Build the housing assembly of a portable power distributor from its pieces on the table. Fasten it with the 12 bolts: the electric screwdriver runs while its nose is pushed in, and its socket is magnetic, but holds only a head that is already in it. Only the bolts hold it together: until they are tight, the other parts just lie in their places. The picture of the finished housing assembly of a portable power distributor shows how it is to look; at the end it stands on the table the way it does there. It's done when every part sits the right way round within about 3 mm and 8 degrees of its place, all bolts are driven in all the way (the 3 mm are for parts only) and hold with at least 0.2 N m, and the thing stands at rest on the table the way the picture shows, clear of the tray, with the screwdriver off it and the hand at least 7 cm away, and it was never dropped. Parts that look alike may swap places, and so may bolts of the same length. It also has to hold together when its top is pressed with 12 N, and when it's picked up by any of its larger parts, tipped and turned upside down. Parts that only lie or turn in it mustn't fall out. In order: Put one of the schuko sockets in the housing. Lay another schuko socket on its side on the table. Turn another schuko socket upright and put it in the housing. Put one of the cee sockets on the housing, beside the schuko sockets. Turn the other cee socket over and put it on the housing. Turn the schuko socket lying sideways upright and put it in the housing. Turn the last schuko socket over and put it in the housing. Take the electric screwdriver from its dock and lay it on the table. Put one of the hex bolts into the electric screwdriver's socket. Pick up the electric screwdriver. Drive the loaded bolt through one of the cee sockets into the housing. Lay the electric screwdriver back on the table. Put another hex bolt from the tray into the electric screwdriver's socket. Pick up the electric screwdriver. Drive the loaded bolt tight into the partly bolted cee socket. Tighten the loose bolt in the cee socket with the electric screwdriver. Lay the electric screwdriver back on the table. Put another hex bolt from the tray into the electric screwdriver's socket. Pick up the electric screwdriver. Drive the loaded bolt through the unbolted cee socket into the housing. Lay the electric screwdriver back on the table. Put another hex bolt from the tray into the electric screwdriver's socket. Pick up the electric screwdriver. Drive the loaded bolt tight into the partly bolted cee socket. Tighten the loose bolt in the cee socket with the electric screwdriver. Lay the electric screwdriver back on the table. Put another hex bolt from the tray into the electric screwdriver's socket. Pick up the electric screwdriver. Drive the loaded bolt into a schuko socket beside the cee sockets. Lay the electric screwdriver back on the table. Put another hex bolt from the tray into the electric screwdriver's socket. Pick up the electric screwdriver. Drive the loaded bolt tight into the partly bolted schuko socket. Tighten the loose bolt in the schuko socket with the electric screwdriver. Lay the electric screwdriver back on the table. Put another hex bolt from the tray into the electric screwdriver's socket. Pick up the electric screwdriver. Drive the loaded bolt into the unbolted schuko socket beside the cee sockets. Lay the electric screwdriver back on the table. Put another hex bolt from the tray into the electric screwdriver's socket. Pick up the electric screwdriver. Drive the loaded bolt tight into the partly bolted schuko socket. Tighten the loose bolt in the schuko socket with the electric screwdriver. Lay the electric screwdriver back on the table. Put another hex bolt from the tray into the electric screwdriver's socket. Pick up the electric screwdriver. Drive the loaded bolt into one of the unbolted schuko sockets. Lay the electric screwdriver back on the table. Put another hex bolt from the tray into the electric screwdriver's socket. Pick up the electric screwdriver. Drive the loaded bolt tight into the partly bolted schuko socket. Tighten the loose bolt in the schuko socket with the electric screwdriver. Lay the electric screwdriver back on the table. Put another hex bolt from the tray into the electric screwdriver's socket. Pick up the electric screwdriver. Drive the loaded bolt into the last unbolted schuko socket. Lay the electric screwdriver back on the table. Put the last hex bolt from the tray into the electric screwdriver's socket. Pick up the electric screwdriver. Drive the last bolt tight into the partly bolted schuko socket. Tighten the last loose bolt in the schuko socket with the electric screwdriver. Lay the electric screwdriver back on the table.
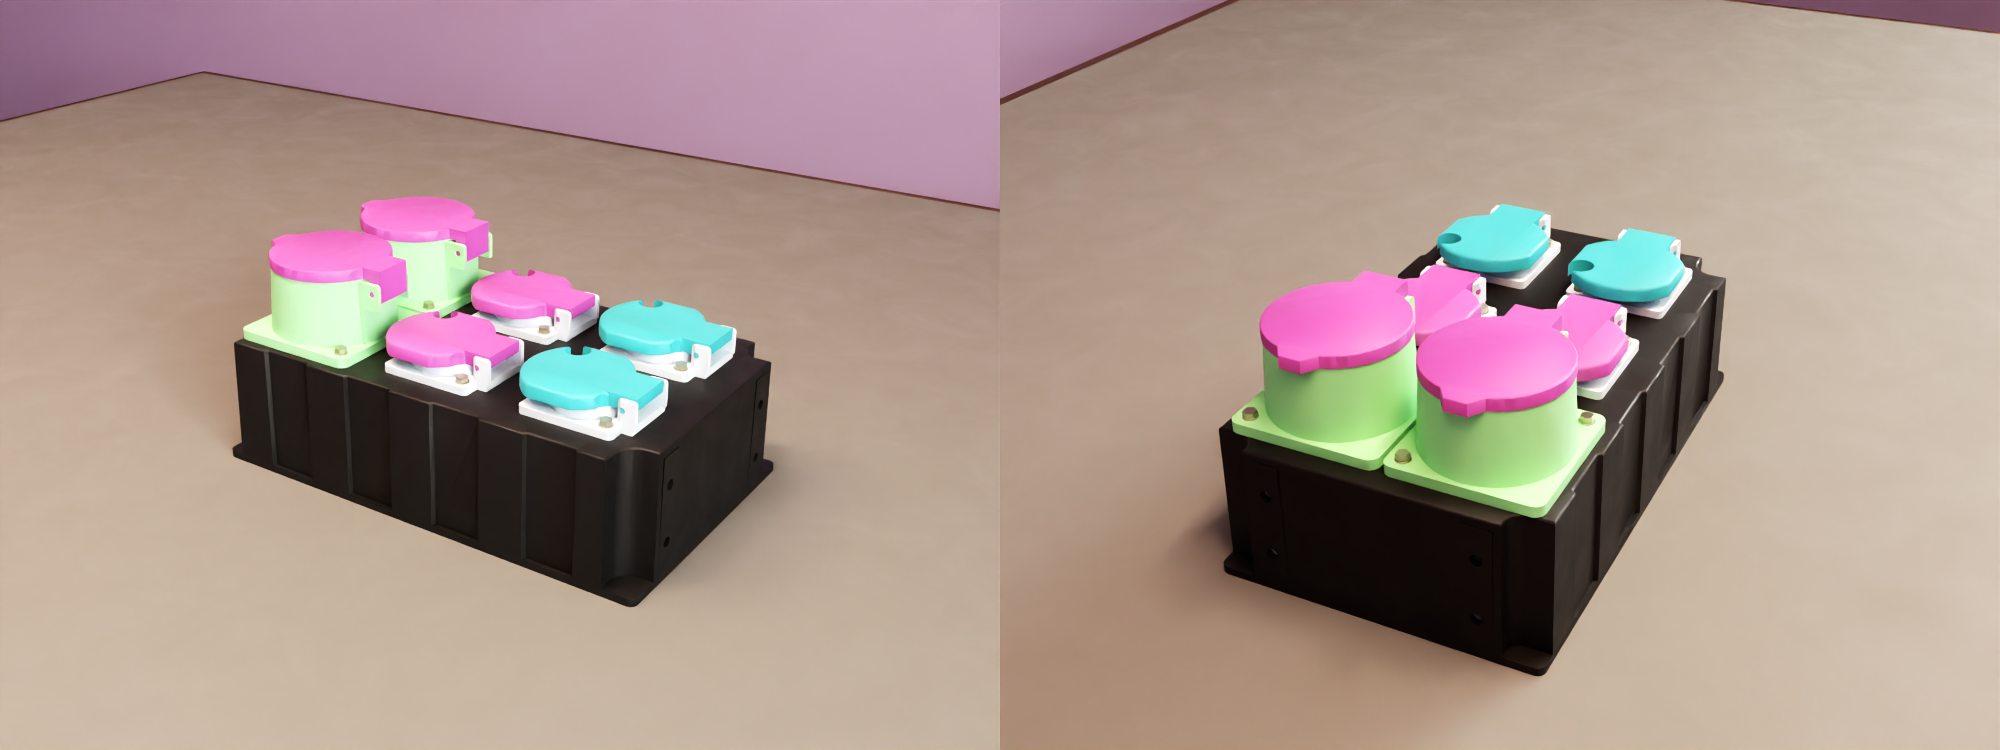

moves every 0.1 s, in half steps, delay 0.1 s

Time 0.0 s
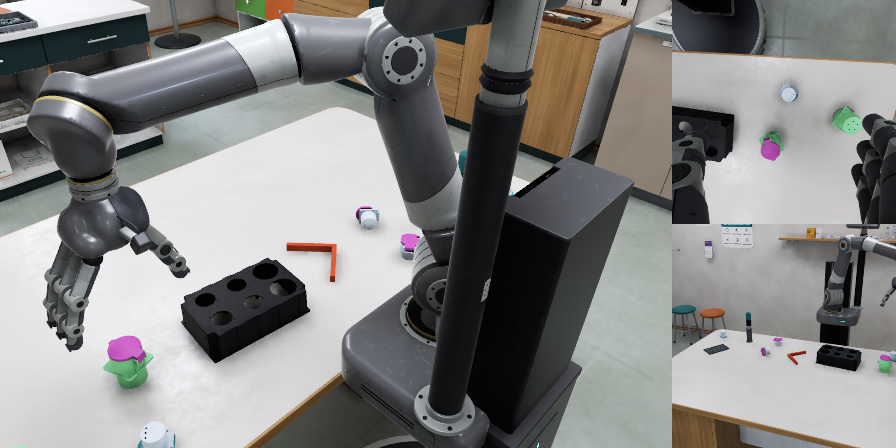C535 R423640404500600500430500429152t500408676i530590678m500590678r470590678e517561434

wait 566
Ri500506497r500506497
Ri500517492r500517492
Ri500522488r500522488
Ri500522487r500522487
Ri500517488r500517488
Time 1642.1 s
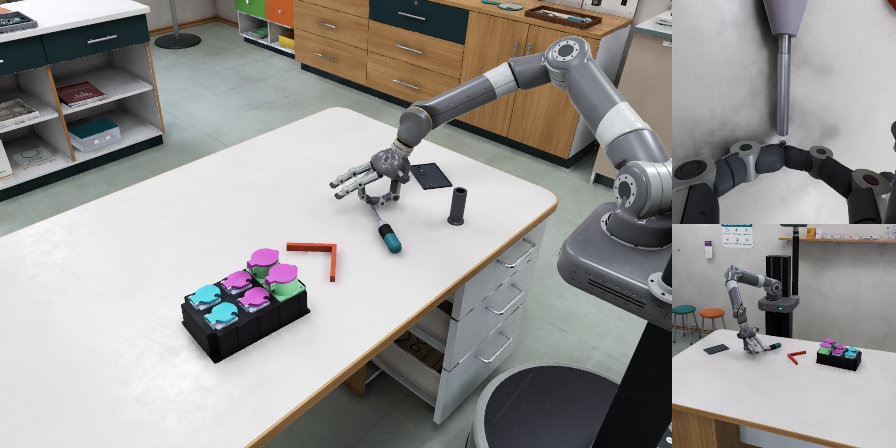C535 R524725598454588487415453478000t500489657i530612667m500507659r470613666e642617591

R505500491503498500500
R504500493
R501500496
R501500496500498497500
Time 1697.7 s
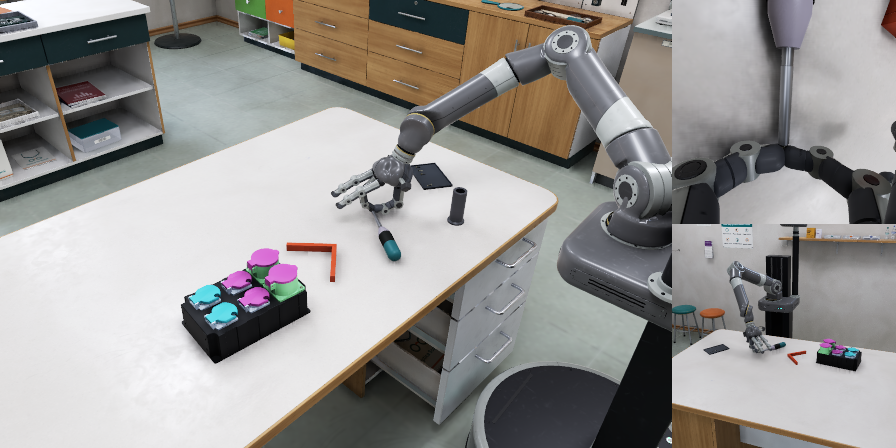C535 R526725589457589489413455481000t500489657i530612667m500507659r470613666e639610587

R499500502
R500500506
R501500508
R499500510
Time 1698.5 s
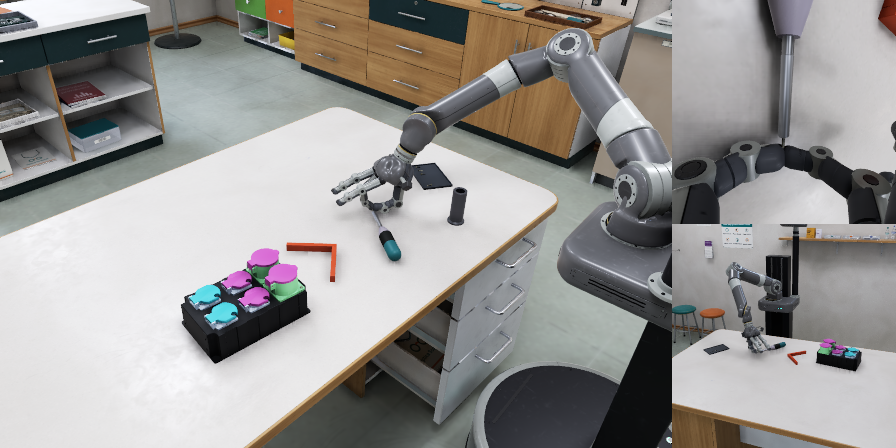C535 R526725591455588489414453481000t500490657i530612667m500507659r470613666e640612588

R500500500
hold
hold
hold
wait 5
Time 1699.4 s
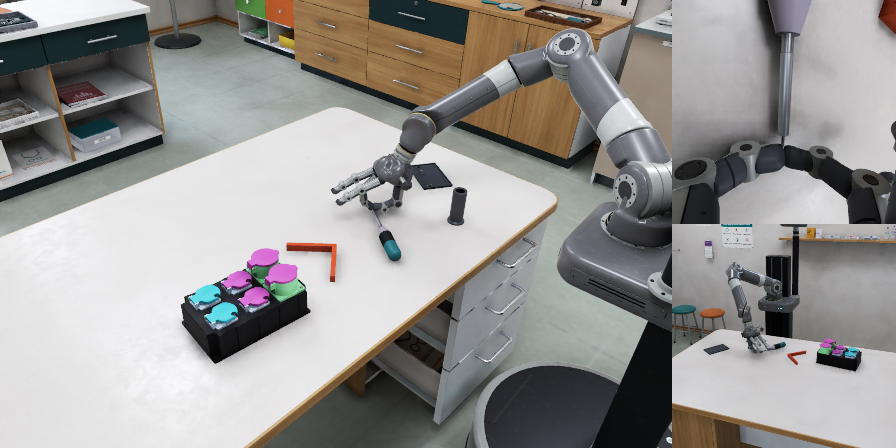C535 R526725591455588489414453481000t500490657i530612667m500507660r470613666e640612588

hold
hold
hold
hold
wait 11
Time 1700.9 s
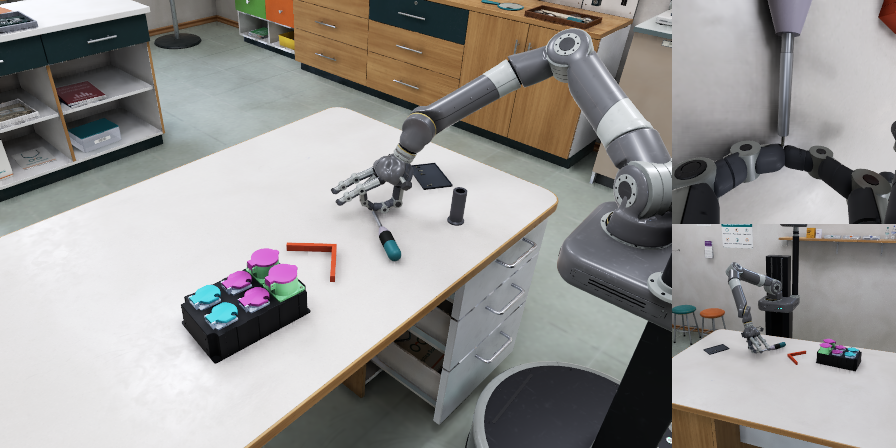C535 R526725591455588489414453481000t500490657i530612667m500507660r470613666e640612588

hold
hold
hold
hold
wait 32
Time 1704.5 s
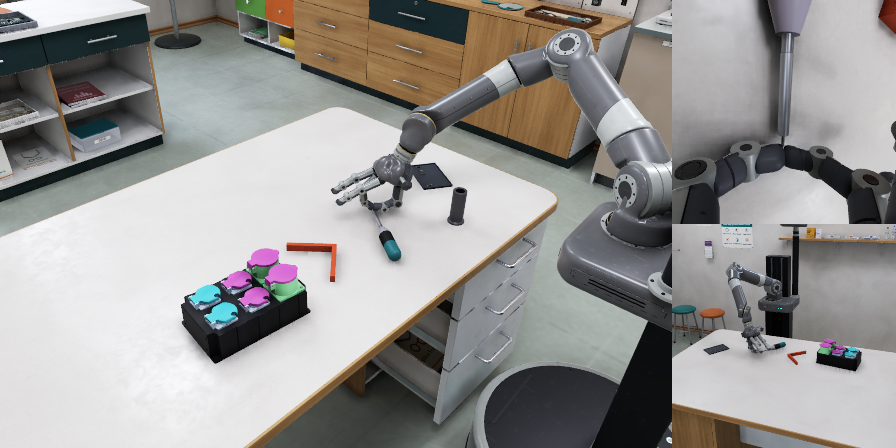C535 R526725591455588489414453481000t500490657i530612667m500507660r470613666e640612588

hold
hold
hold
hold
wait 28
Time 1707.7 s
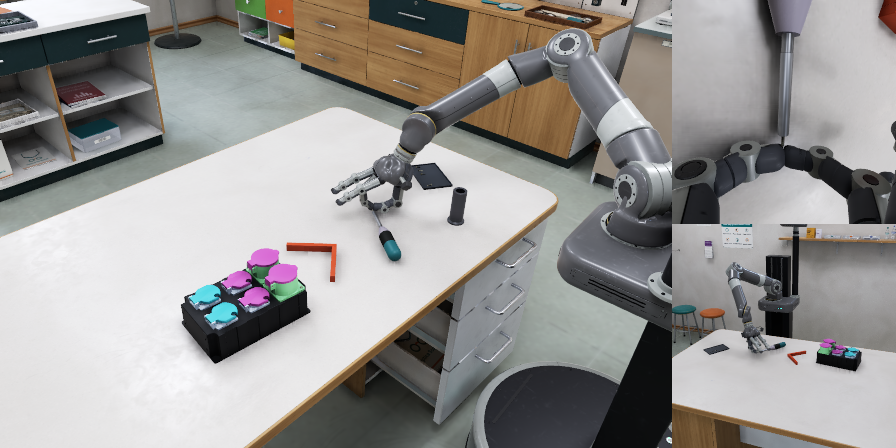C535 R526725591455588489414453481000t500490657i530612667m500507660r470613666e640612588

hold
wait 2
Rt500499500i500504497m500501500r500503498
Rt500495500i500509493m500505500r500509494
Rt500493501i500511491m500507501r500511492
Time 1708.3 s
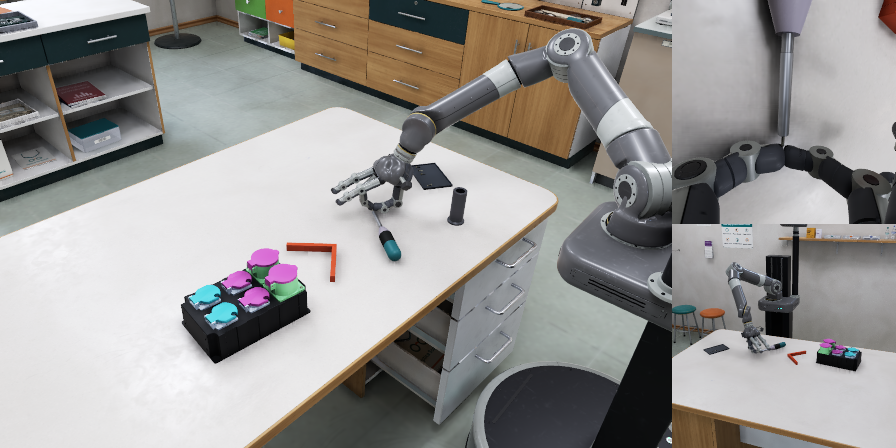C535 R526725591455588489414453481000t500488657i530616664m500509660r470616664e640612588

Ri500509493r500508493
Rm500504500
Rr500503497
hold
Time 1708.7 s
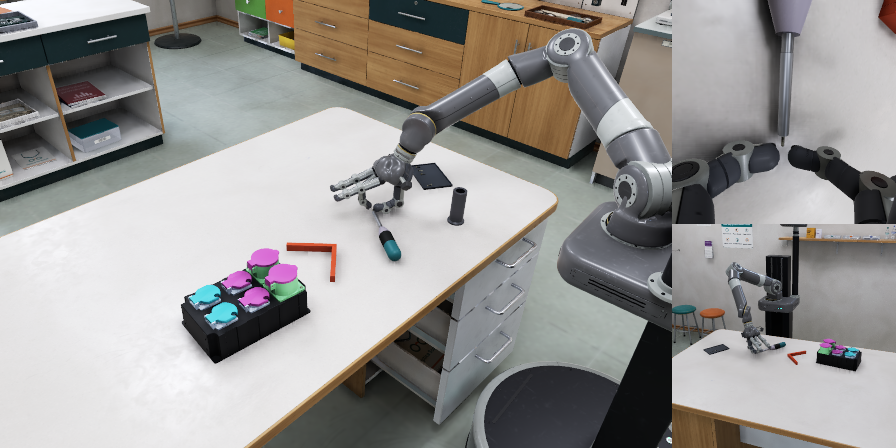C535 R526725591455588489414453481008t500483658i530625657m500514660r470620661e640612588

Rr500505496
R499498504r500505496
R499496507r500502498
R499490510
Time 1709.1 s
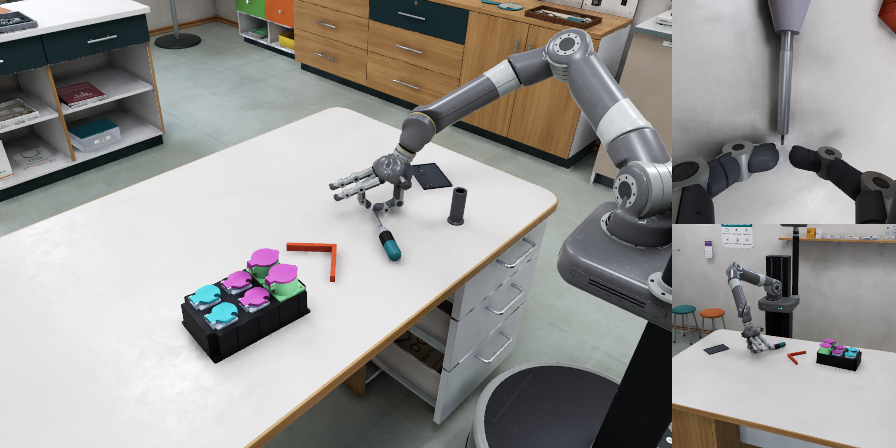C535 R525725592455588489414453481009t500483658i530625657m500515660r470625657e640612588

R498480509r500501499
R498464506
R499452502
R500456500
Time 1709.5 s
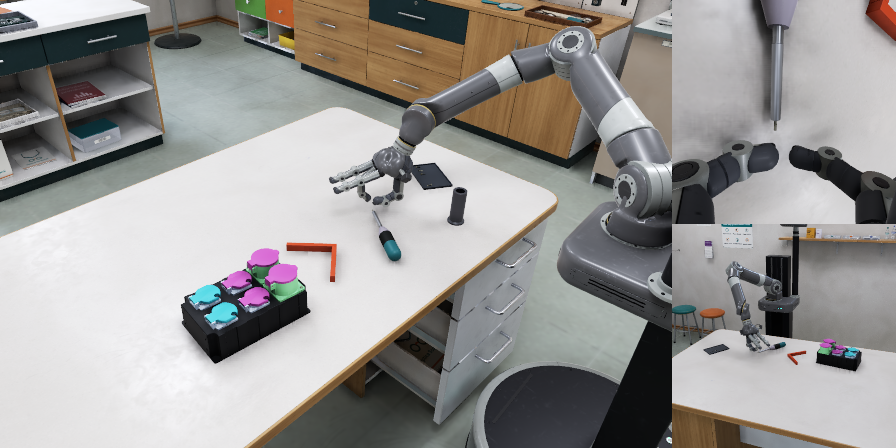C535 R525719594455588489414453481009t500483658i530625657m500515660r470623658e642610588

R500470500
R499486502
R500496500
hold
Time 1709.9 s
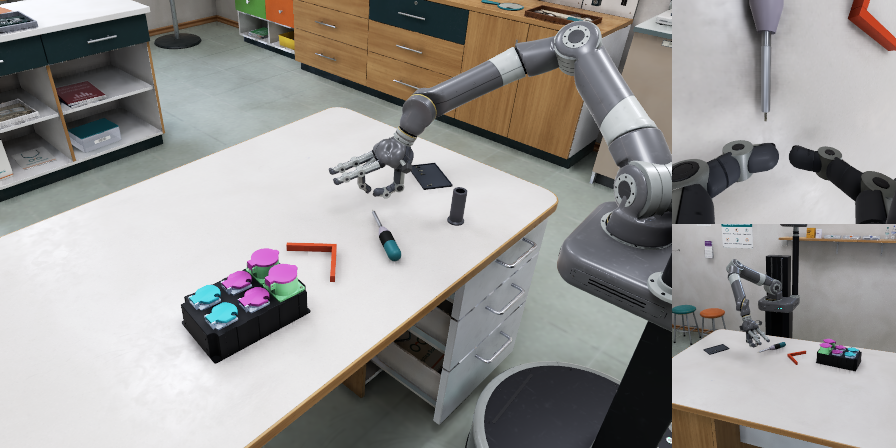C535 R525713594455588489414453481009t500483658i530625657m500515660r470623658e643607586

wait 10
Rt500496504i500498502m500504504r500499500
Rt500479516i500489508m500521515r500492506
Rt500453522i500477516m500549521r500484512
Rt500440515i500476516m500564513r500477514
